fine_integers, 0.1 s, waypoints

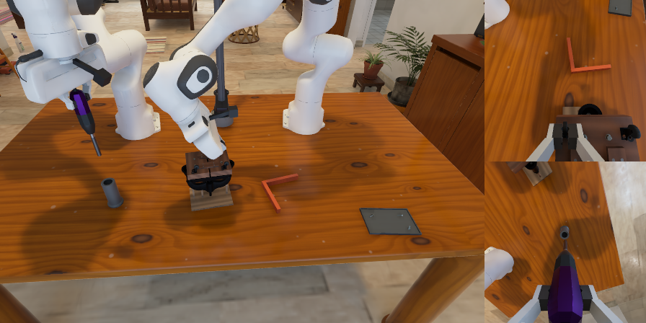R 479 -335 358, 1 0 -100, 92 -39 1, 32. L 422 -5 173, -8 58 -81, 99 13 0, 6. Camera 1118 3 669, -78 6 -63, 7 100 1
47934,-33451,35769,26191,17270,173,3219,42156,-456,17267,-17258,-19723,-5553,582

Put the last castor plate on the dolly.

47930,-33476,35873,26112,17390,171,2356,42071,-264,17281,-17384,-19640,-5385,335
